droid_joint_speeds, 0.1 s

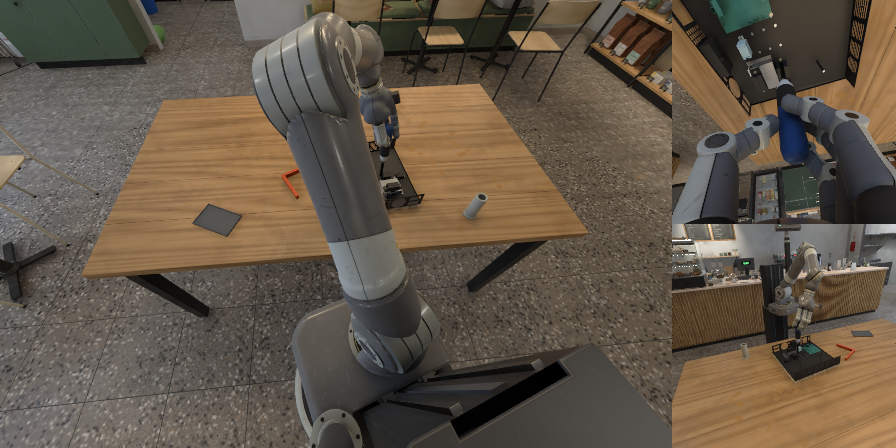R joints -19 34 -51 93 -14 68 -16, 580 -275 239, -7 -37 -92, 87 -47 13, 25, tips 0 -16 175, 30 5 173, 0 32 180, -30 9 175. Torso joints 685. Base. Head -22 57. Camera 5 131 781, 51 -20 -84, -37 -93 0

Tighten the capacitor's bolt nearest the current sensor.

[-0.02, -0.14, -0.06, -0.22, -0.22, 0.39, -0.15, 0.93, 0.000, 0.000, 0.000, 0.000, 0.000, 0.000, 0.000, 0.000, 0.000, 0.000, 0.000, 0.000, 0.000, 0.000, 0.000, 0.00, 0.00, 0.00]
